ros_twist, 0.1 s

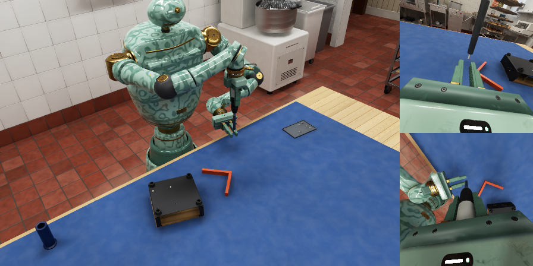R 469 72 304, 0 0 -100, 97 -26 0, 30. L 460 74 129, 96 -25 -15, -25 -97 0, 15. Base. Camera 1365 -722 1008, -67 46 -59, 59 81 -5

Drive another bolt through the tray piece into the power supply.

right_twist: {linear: {x: 0.007, y: -0.018, z: 0.007}, angular: {x: 0.00, y: 0.00, z: 0.00}}
right_gripper: {position: 0.000}
left_twist: {linear: {x: -0.016, y: 0.003, z: 0.004}, angular: {x: 0.00, y: 0.00, z: 0.00}}
left_gripper: {position: 0.015}
cmd_vel: {linear: {x: 0.000, y: 0.000}, angular: {z: 0.00}}
